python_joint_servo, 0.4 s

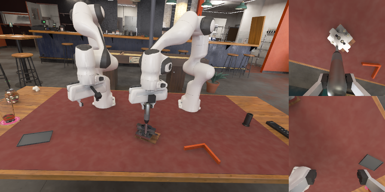R joints 38 -23 -38 157 -20 44 -28, 440 -343 221, 0 0 -100, 71 -71 0, 80. L joints 57 12 -13 121 4 48 -119, 474 -33 223, 0 1 -100, -34 94 1, 32. Camera 1167 -93 597, -91 5 -41, 3 100 6
right.servo_j([0.659, -0.408, -0.656, 2.738, -0.355, 0.766, -0.481])
right.gripper.move(0.080)
left.servo_j([0.986, 0.205, -0.232, 2.107, 0.062, 0.838, -2.074])
left.gripper.move(0.032)

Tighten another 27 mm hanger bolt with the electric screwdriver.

left.servo_j([0.986, 0.208, -0.232, 2.117, 0.064, 0.822, -2.075])
left.gripper.move(0.000)
